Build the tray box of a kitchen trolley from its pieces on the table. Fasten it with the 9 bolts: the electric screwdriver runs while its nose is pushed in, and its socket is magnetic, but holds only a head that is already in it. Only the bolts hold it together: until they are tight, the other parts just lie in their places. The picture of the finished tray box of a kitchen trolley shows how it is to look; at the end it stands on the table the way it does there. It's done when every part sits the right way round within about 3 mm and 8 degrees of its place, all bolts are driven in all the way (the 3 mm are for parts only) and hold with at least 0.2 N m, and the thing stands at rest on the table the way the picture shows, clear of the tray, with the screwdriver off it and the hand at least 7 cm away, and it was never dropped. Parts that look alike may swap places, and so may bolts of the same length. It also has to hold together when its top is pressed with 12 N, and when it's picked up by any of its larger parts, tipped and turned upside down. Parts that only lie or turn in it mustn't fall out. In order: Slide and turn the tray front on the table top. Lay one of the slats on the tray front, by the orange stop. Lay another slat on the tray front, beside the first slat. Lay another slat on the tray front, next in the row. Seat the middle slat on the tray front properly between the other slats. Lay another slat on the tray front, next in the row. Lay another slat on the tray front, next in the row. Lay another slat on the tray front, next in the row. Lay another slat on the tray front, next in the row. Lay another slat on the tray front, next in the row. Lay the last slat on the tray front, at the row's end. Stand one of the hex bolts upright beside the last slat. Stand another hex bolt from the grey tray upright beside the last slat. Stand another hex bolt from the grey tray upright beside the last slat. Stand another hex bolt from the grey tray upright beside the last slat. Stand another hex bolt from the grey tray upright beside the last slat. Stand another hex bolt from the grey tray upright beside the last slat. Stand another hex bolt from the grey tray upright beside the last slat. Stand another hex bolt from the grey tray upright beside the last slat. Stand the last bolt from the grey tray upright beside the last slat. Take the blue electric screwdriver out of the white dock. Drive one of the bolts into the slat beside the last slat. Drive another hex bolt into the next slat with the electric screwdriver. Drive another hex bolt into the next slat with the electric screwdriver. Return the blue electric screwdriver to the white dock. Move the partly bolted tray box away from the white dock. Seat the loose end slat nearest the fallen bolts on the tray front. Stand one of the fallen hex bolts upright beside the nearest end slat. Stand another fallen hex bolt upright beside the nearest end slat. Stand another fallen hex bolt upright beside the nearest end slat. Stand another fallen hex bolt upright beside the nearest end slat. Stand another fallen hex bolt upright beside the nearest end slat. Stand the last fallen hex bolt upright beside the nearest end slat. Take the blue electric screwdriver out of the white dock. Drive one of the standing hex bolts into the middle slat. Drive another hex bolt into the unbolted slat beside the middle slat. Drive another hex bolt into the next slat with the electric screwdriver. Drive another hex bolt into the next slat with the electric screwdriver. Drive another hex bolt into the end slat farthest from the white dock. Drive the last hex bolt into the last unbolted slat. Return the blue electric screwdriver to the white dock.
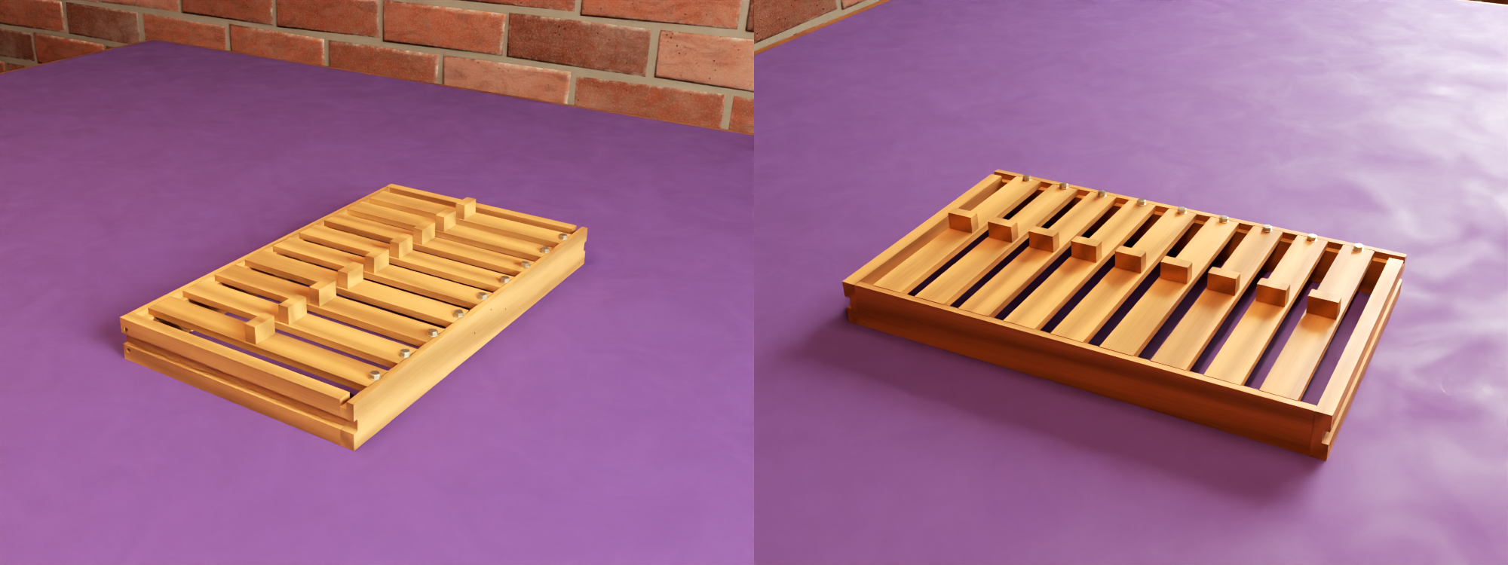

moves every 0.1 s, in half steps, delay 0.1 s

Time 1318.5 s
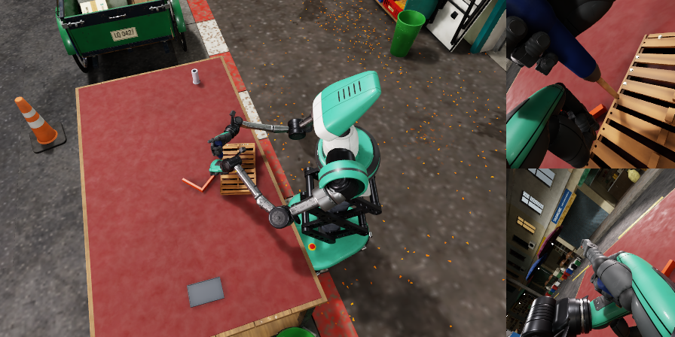C555 R459839504519494402402499481000t566595580i522549584m505544581r488542576l470551578e555867564 L455880501500600500583500444000t521456580i517453624m506457574r491460566l477461560e528844422

R499504498
hold
R502500499
Rr500500496l501499499
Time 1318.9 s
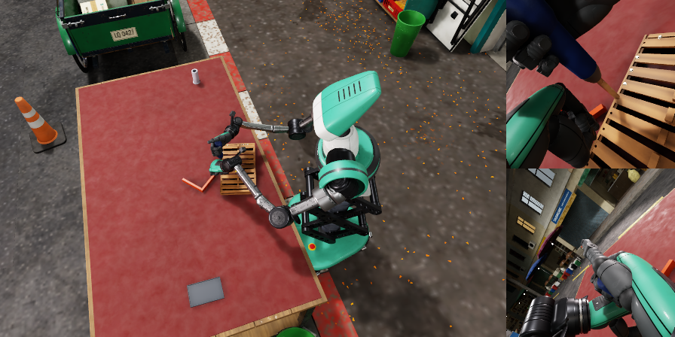C555 R459840503519494402402499481000t566595580i522549584m505544581r488542576l470551578e554867563 L455880501500600500583500444000t521456580i517453624m506457574r491460566l477461560e528844422

hold
R500500500
Ri500499496
Rm500500495
R502502499l500499499
